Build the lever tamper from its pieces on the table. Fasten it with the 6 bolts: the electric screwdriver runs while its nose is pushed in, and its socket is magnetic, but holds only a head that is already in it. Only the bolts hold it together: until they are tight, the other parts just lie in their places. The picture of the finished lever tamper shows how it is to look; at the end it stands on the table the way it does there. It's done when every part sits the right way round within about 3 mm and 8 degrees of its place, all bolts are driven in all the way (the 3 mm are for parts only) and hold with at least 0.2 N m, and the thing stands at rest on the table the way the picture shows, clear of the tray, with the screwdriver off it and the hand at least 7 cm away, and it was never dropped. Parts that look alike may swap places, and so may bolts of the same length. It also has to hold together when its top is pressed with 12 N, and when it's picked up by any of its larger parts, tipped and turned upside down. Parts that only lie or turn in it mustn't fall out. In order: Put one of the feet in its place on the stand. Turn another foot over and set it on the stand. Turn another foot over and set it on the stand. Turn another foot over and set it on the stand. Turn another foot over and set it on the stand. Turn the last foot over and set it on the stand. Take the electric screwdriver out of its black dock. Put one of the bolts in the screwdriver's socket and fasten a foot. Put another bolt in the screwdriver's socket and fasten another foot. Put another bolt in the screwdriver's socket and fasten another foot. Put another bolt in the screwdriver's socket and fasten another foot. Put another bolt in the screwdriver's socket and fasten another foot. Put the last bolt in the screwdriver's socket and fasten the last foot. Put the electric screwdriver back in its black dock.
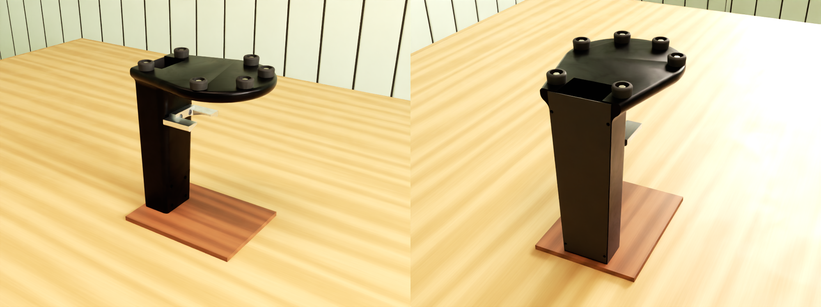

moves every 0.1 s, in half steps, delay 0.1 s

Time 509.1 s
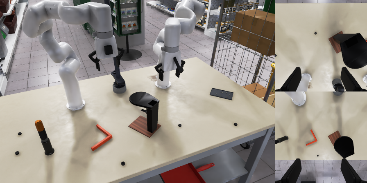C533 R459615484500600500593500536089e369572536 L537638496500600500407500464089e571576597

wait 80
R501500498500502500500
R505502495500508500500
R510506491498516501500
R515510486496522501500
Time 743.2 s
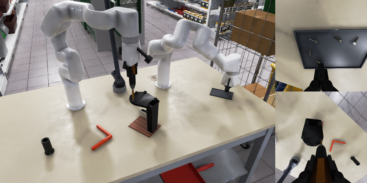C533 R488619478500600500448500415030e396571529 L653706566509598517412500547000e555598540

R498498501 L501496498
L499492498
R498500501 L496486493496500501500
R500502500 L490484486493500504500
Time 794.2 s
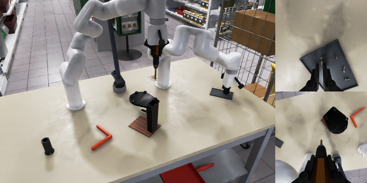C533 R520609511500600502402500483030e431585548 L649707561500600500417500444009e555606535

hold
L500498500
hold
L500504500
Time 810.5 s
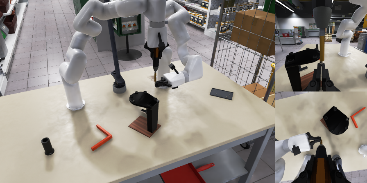C533 R520612511499600501402499483030e430584550 L522656512407505464464500593002e531573579

R505502503499500498500
R507500502
L498496501
R504500501
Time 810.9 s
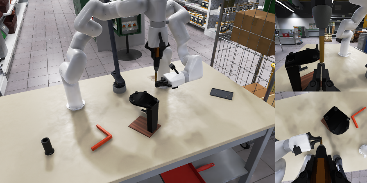C533 R521612511500600501401500483030e431585550 L522656512407505464464500593002e531573579

R505502503
hold
L502500499499500498500
L502500499501500496500
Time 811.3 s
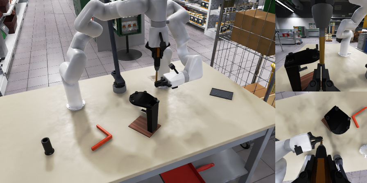C533 R521612512500600501402500483030e431585550 L522656512407505464464500593002e530573579

L502498499505500488500
L502498501506500484500
L502498501505500486500
L502498499504500491500
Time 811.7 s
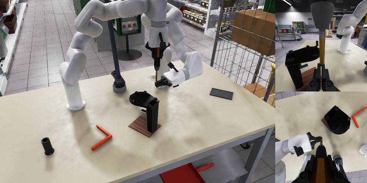C533 R521612511500600501402500483030e431585550 L523656512408516465464500593002e517576579

L500498500503500495500
hold
hold
hold
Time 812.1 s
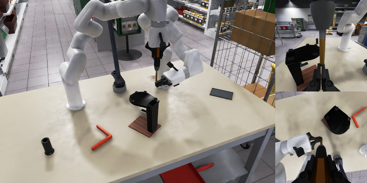C533 R521612511500600501402500483030e431585550 L523656512408519465464500593002e514577579

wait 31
R502498499
R502496499
R500492500
R496490501
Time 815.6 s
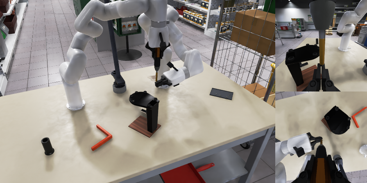C533 R521612511500600501402500483030e431585550 L523656512408519465464500593002e514577579

R494492500 L499500498499500502500
R494494500 L499502498496500507500
R493496498 L498502501495500512500
R493498498 L498502501494500516500
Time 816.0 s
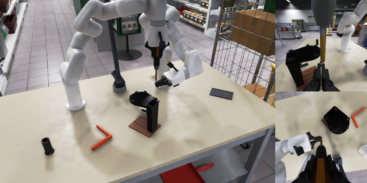C533 R520611511500600501401500483030e431585550 L523656511408516465464500593002e517576579

R494500500 L498500499495500514500
R496502501 L498498499496500509500
R498502501 L498500501497500505500e536492509
R500506500
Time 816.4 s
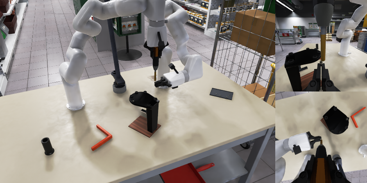C533 R519611511500600501402500483030e429584551 L522656511407505465464500593002e530573579

L500502500
R501504502
hold
hold
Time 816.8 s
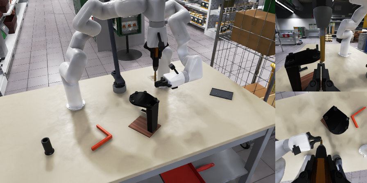C533 R519612511500600500402500483030e429584551 L522656511407504464464500593002e533572580

hold
hold
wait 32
R502500499
R504500501
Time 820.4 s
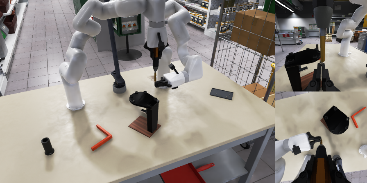C533 R519612511500600500402500483030e429584551 L522657511407505464464500593002e532572580

hold
R505500503
R505500503
R504500501 L500498500
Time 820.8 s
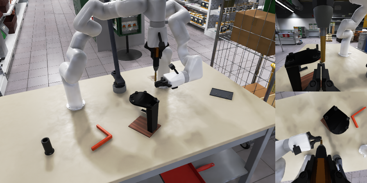C533 R520612511500600501402500483030e430584551 L522656511407505464464500593002e532572580

R504500501
hold
R502500501
R502500499 L500500500502500499500
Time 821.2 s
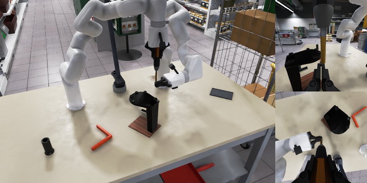C533 R521612512500600501402500483030e431585550 L522656511407505464464500593002e532572580

L500500500503500497500
L502498501504500491500
L504496501506500484500
L504496501506500484500
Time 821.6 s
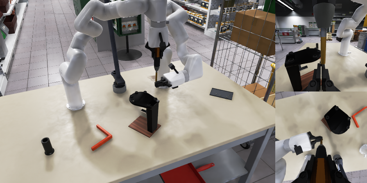C533 R521612512500600501402500483030e431585550 L522656512407509464464500593002e526574579

L502496501503500489500
L502496501500500494500
R500500500
hold
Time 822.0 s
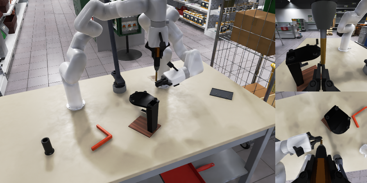C533 R521612512500600501402500483030e431585550 L523656512408519465464500593002e514577579

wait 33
R500498500
hold
R499494498 L500500500
R497494497 L500502500501500502500
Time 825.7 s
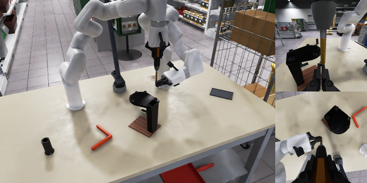C533 R521612512500600501402500483030e431585550 L523656512408519465464501593002e514577579

R495492495 L499504498500500506500
R495492495 L498504499496500509500
R494494493 L498502499495500514500
R495498495 L498502499496500516500
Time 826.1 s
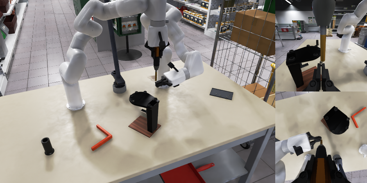C533 R520611511500600501402500483030e431585550 L523656511408514465464500593002e519576579

R497500497 L499500498495500512500
R498500499 L500500500496500507500
R500504500 L500500500
R500504500
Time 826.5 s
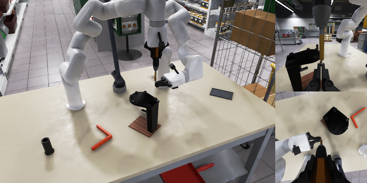C533 R519611510500600501402500483030e430584550 L522656511407504464464500593002e533572580

R500504500
hold
hold
hold
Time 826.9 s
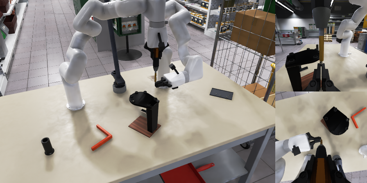C533 R519612510500600501402500483030e430584550 L522656511407504464464500593002e533572580

hold
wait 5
L500498500
hold
hold
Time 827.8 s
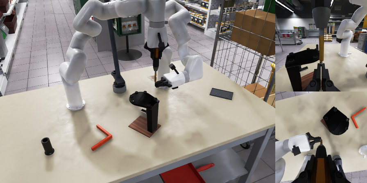C533 R519612510500600501402500483030e430584550 L522656511407504464464500593002e533572579

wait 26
R501500502
R502500501
R505502503 L500500500
R505502503
R507500502500500500500 L500498500
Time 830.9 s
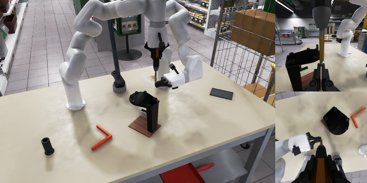C533 R520612510500600500401500483030e430584550 L522656511407504464464500593002e533572579

hold
R504500501
R505500503
hold
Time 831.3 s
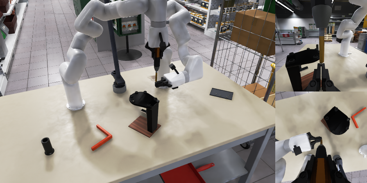C533 R521612511499600500401499483030e431585550 L522656511407504464464500593002e533572579

R502502501 L500498500502500499500
L500498500503500495500
L500498500503500489500
L500498500504500484500
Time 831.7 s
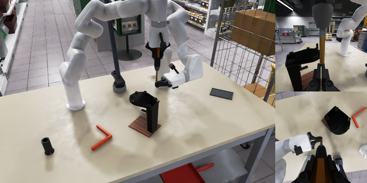C533 R521612511499600501401500483030e432585550 L522656511407510464464500593002e525574579

L502496499505500486500
L502496501504500491500
L502498501503500495500
hold
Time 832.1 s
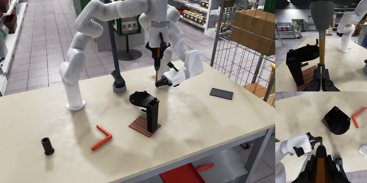C533 R521612511500600500402500483030e432585550 L523656511408518465464500593002e516577579

hold
hold
L500498500
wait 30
R500500500
R500498500
R500496500
R498494499
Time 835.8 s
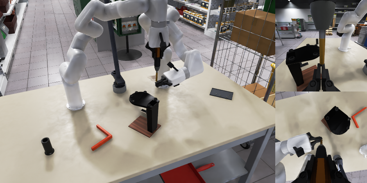C533 R521612511500600500401500483030e432585550 L523656511408518465464500593002e515577579

R498492499
R496492499 L500500500499500502500
R494494500 L498500501496500507500
R492496500 L496502499495500514500
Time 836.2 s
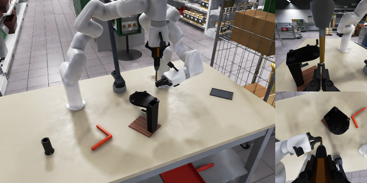C533 R521611511500600501402500483030e432585549 L523656511408517465464500593002e516577579

R491496498 L496504499494500516500
R493498498e487492499 L498502499495500514500
R496502499 L498502501496500509500
R500504500 L500500500
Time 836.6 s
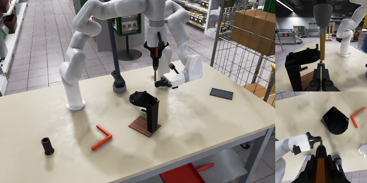C533 R519611511500600500401500483030e429584550 L522656511407505465464500593002e530573579

R501504502
R501502502
L499500498
hold
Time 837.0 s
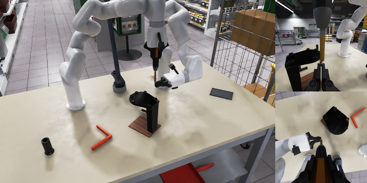C533 R519612511500600500401500483030e429583550 L522656511407504464464500593002e532572579

hold
hold
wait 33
R502500499
R504500501
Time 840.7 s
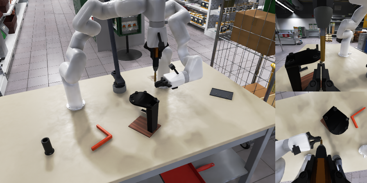C533 R519612511500600500402500483030e429583550 L522656511407504464464500593002e532572579

R505500503
R505500503
R504500501 L500498500
R504500501
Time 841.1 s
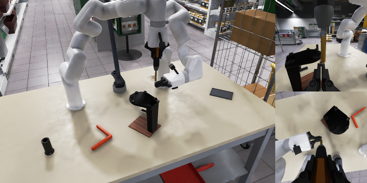C533 R520612511499600500402499483030e430584550 L522656511407504464464500593002e532572579

R507500502
L500500500
R502500499
L502500501501500498500
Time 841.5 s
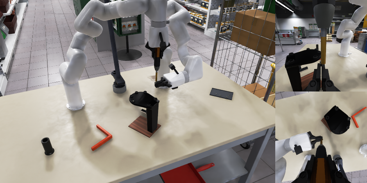C533 R521612512499600500402500483030e431585550 L522656511407504464464500593002e532572579

R500498500 L502498501502500493500
L504498501505500486500
L504498501506500484500
L503498503507500486500
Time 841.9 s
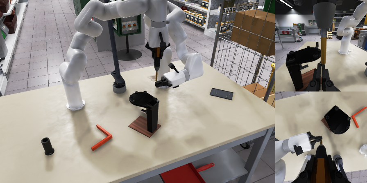C533 R521612512500600501402500483030e431585550 L523656511407512464464500593002e524574578

L501498504504500491500
hold
hold
hold
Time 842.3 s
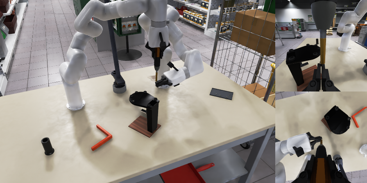C533 R521612512500600501402500483030e431585550 L523656512408518465464500593002e515577579

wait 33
R500496500
R499494498
R498492499
R496492501 L498500501
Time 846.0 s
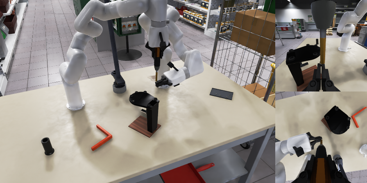C533 R521612512500600500402500483030e431585549 L523656512408518465464500593002e515577579

R494494502 L498500501499500504500
R492496500 L498502499496500509500
R491498498 L498502499495500514500
R492498500 L498502499494500516500e576480504
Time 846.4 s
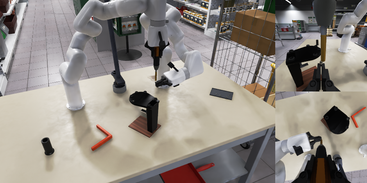C533 R520611512500600501401500483030e429584550 L523656512407513465464500593002e522575578

R494500502 L498502499495500512500
R496502499 L498500499498500507500
R500504500 L499500498499500502500
R502504499
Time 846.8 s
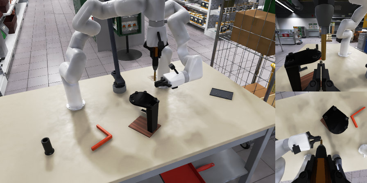C533 R519612511500600500401500483030e428583551 L522656511407504464464500593002e533572580

hold
hold
R500498500
hold
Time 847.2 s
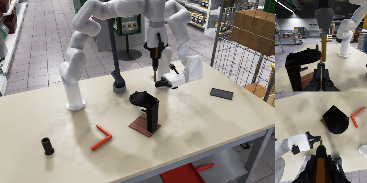C533 R519612511500600501402500483030e429583551 L522656511407504464464500593002e533572580

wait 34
R500500500
R501500498
R501500498
hold
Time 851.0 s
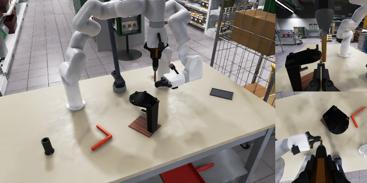C533 R519613511499600501402499483030e429583551 L522656511407504464464500593002e533572580

R501500502
hold
hold
hold
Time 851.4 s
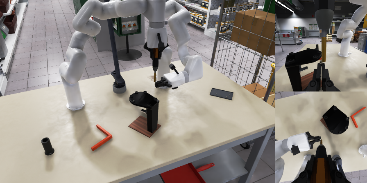C533 R519613511499600501402499483030e429583551 L522657511407504464464500593002e533572580

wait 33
R502500499
R504500499
R506500500
R507500502
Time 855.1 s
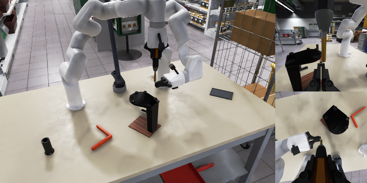C533 R519613511499600501401499483030e429584551 L522657511407505464464500593002e533572580

R507502502
R506502500
R504502501
R504500501
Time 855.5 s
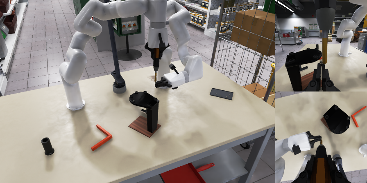C533 R520613512499600501401499483030e430584550 L522657511407505464464500593002e533572579

R504500501
L502500501501500498500
L502500501502500493500
L502500501505500486500
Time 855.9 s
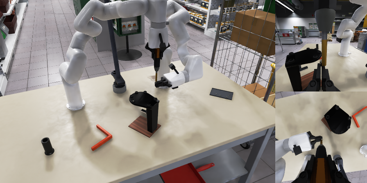C533 R521614512500600501402500483030e430584551 L522656511407506464464500593002e531573579

L502498501506500484500
L502496501505500486500
L502498501504500491500
hold
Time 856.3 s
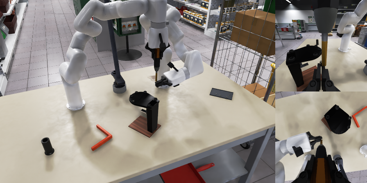C533 R521613512500600501402500483030e430584551 L523656511408518465464500593002e516576579

hold
hold
hold
hold
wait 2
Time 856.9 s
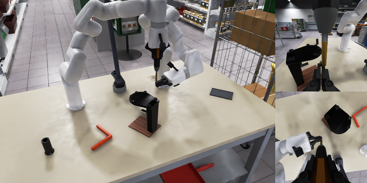C533 R521613512500600501402500483030e430584551 L523656512408518465464500593002e515577579

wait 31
R500496500
R500494500
R498494499
R497492497
R497490495 L500500500501500502500
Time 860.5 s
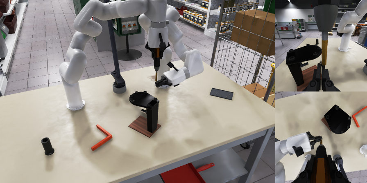C533 R521613512500600501402500483030e430584550 L523656512408518465464500593002e515577579

R497494495 L498500501497500505500
R497496497 L498500499494500510500
R495496495 L498500499494500516500
R494496493 L498500499496500516500
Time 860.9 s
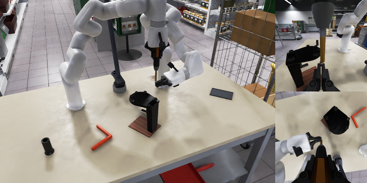C533 R520612511500600500402500483030e430584550 L523656511408514464464500593002e519576579

R497500497 L498502501497502511500
R498504499 L498500501497500505500
R500506500 L499498498498500501500
R500506500
